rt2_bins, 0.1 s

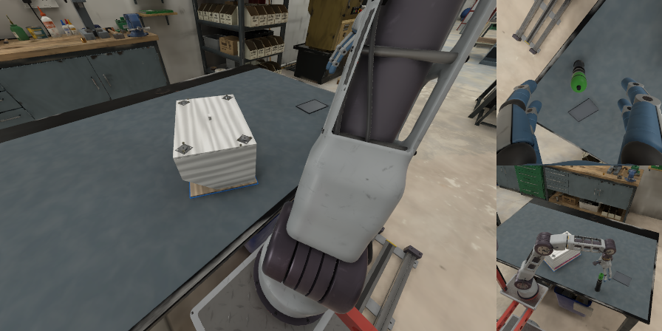R 554 -519 261, 0 0 -100, 70 72 0, 126, tips 19 -72 146, 18 72 147, -18 72 147, -18 -72 147. Base. Camera 311 138 436, 53 -45 -72, -65 -76 0

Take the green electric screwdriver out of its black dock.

0 128 128 126 128 128 128 38 128 134 130 128 118 130 128 119 130 128 138 130 128 128 128
